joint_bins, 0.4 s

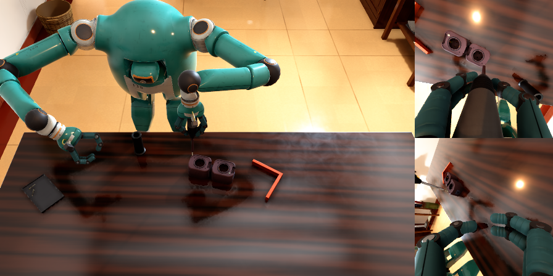R joints 70 75 -49 105 -64 57 -87, 497 -147 913, 6 70 -71, 55 -62 -57, 20, tips 0 -19 129, 12 18 131, -12 18 131. L joints 93 69 -51 116 -82 102 -11, 438 196 979, 1 0 -100, 18 -98 0, 24, tips 0 20 145, 12 -19 147, -12 -22 147. Torso joints 426. Base. Camera 1255 255 1935, -64 0 -77, -1 100 1

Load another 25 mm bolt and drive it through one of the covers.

128 128 128 128 128 128 128 41 128 128 128 128 128 128 128 128 128 125 130 127 131 125 127 128 17 128 128 128 128 128 128 128 128 128 128 128 128 128
